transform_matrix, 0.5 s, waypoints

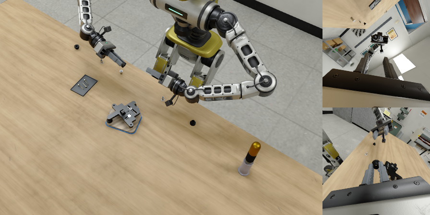R 369 -109 155, 0 94 -35, 76 23 60, 16. L 345 49 183, 1 -100 0, 64 0 77, 41. Base. Camera 1108 647 1228, -49 -34 -80, -60 80 2
right matrix: -0.647 0.763 -0.004 0.369 0.265 0.230 0.936 -0.109 0.715 0.604 -0.351 0.155; gripper: 0.016
left matrix: 0.766 0.642 0.005 0.345 0.006 0.001 -1.000 0.049 -0.642 0.766 -0.003 0.183; gripper: 0.041
base: 0.000 0.000 0.000

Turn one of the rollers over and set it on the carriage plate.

right matrix: -0.644 0.765 -0.003 0.348 0.020 0.021 1.000 -0.022 0.765 0.644 -0.028 0.181; gripper: 0.009
left matrix: 0.767 0.641 0.004 0.346 0.006 -0.001 -1.000 0.050 -0.641 0.767 -0.005 0.184
base: 0.000 0.000 -0.001
